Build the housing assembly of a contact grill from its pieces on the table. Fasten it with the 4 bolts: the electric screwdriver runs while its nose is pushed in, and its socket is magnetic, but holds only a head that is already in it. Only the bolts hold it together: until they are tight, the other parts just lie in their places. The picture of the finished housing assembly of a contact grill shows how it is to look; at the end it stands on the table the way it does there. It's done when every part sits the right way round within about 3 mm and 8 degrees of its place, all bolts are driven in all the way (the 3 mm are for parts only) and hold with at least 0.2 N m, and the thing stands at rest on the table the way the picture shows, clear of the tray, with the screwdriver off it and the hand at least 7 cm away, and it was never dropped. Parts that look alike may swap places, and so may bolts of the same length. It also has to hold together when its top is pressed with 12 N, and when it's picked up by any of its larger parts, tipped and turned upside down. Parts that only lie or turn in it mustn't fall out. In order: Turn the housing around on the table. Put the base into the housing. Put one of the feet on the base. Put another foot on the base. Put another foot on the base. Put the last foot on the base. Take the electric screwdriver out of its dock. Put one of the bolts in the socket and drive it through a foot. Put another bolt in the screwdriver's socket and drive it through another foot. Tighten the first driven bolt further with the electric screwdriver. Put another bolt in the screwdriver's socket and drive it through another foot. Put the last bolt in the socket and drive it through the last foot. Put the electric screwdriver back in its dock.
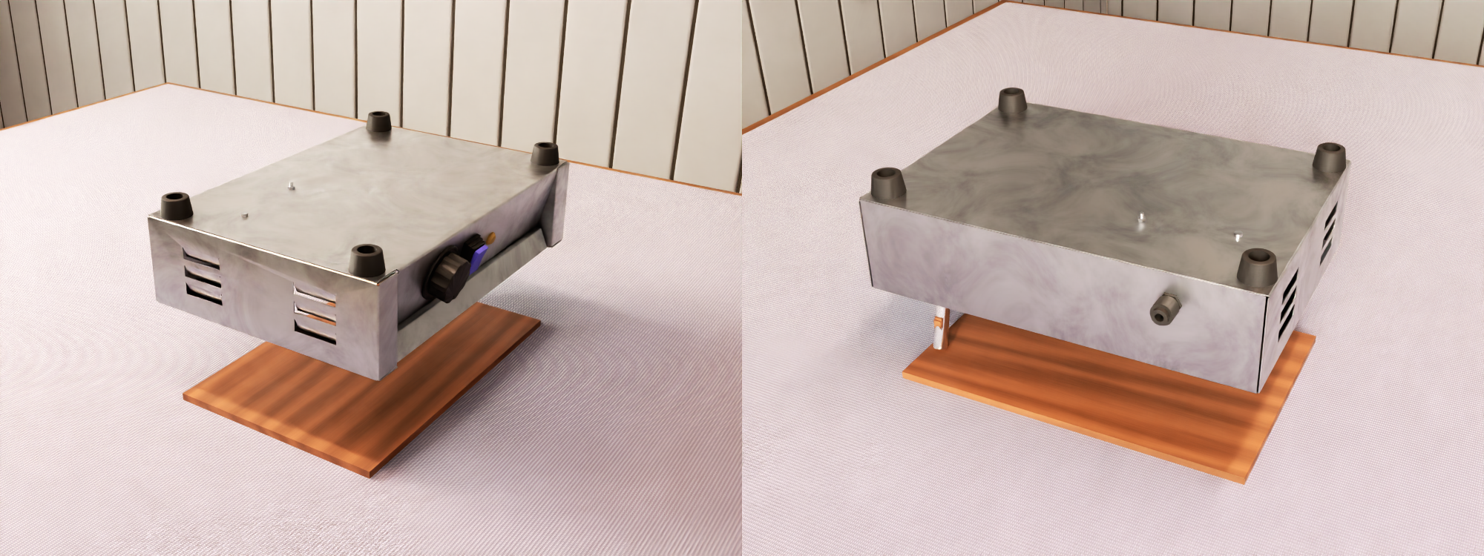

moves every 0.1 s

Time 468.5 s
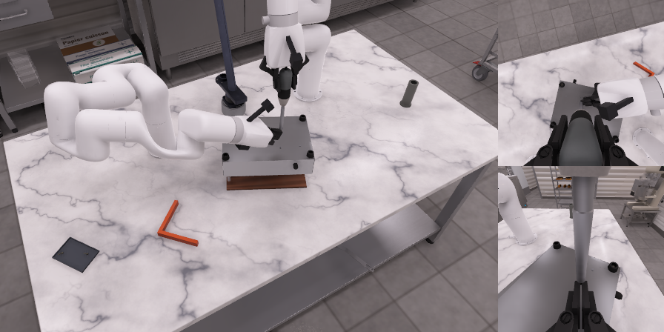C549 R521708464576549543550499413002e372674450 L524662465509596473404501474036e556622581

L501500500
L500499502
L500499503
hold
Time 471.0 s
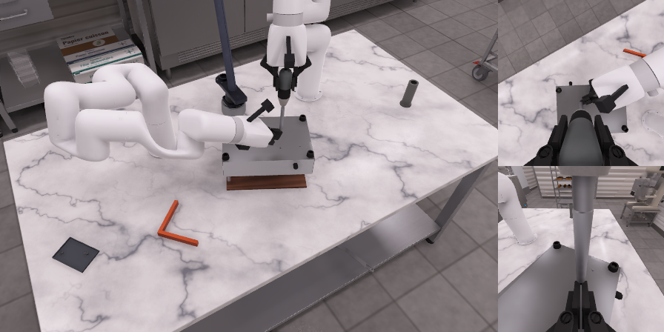C549 R521708464576549543550499413002e372674450 L524662465501596471400501502036e556622584

L500500501501510500500
L500500500501507500500
hold
hold
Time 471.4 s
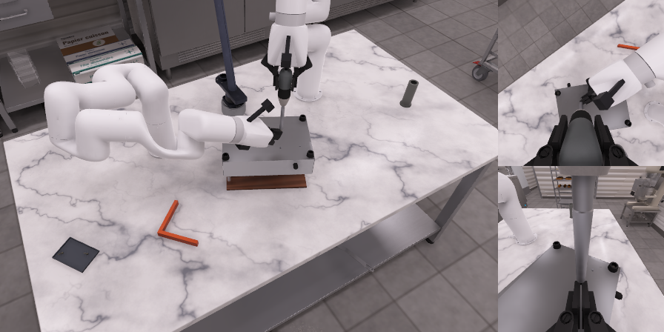C549 R521708464576549543550499413002e372673450 L524662465497596471401501512036e556622584

L500500501
hold
hold
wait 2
L500500500501502500500
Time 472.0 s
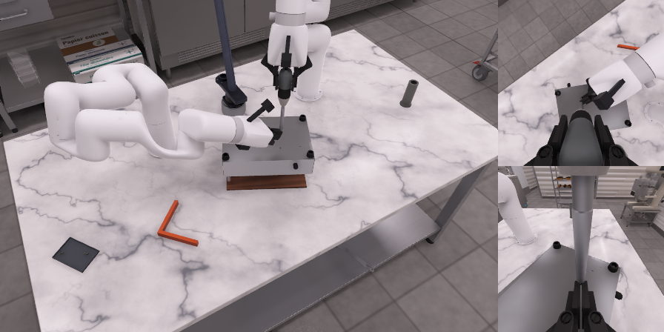C549 R521708464575549543550499413002e372674450 L524662465497596471401501512036e556622585

L499500500501506500500
L500500501501509500500
L500500501501510500500
L500500501501510500500
